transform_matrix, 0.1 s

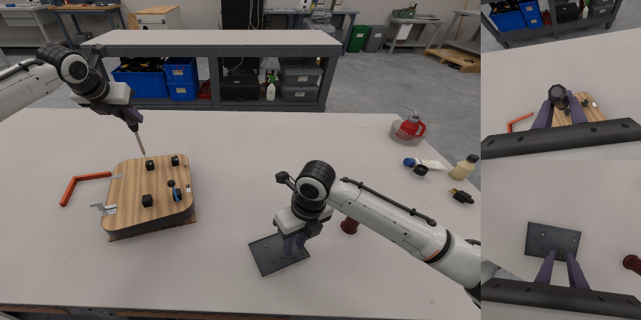R 439 -131 44, 0 0 -100, 43 -90 0, 30. L 728 355 262, 60 0 -80, 0 -100 0, 31. Base. Camera 154 3 596, 76 2 -66, 3 -100 0
right matrix: 0.905 0.426 0.001 0.439 0.426 -0.905 -0.001 -0.131 0.001 0.001 -1.000 0.044; gripper: 0.030
left matrix: 0.797 -0.005 0.604 0.728 -0.006 -1.000 0.000 0.355 0.604 -0.004 -0.797 0.262; gripper: 0.031
base: 0.000 0.000 0.000

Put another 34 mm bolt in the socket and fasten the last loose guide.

left matrix: 0.797 -0.004 0.603 0.728 -0.006 -1.000 0.001 0.355 0.603 -0.005 -0.797 0.258; gripper: 0.021
